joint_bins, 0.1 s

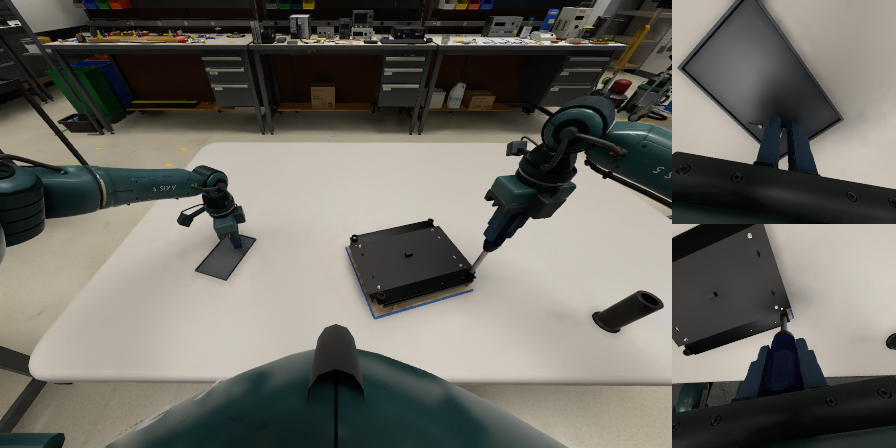R joints 77 65 -70 108 -92 99 32, 427 -319 957, 0 0 -100, 17 -99 0, 29. L joints 89 35 -121 66 -77 61 138, 556 285 776, 0 0 -100, 94 35 0, 10. Torso joints 365. Base. Head 0 45. Camera 110 1 1296, 71 0 -71, 0 -100 0

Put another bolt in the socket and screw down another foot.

128 128 128 128 128 128 128 0 128 126 128 127 128 128 129 24 128 128 128 128 128 128
